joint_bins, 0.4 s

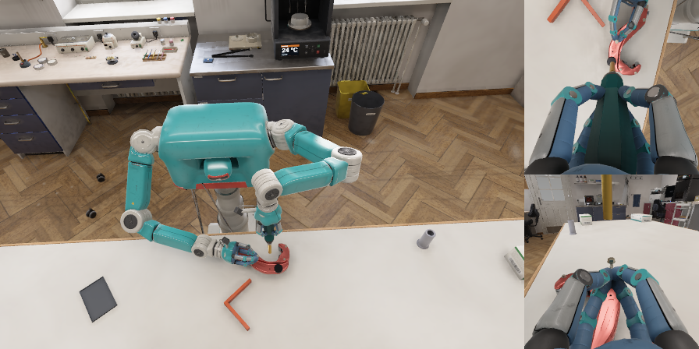R joints 46 20 -70 88 -145 -6 -32, 425 143 871, 26 97 0, 67 -18 -72, 0, tips 0 -5 123, 6 0 123, 0 6 123, -6 0 123. L joints 96 59 -63 103 -73 102 -65, 435 198 1086, 2 1 -100, -68 -74 -2, 23, tips 0 19 122, 18 0 123, 0 -18 122, -19 0 122. Torso joints 410. Base. Camera 956 196 1930, -67 -1 -74, 2 100 -4

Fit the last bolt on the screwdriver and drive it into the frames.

140 106 122 101 169 122 90 0 128 128 128 128 128 128 128 128 128 128 128 128 128 128 128 128 128 128 128 17 128 128 128 128 128 128 128 128 128 128 128 128 127 128 128 128
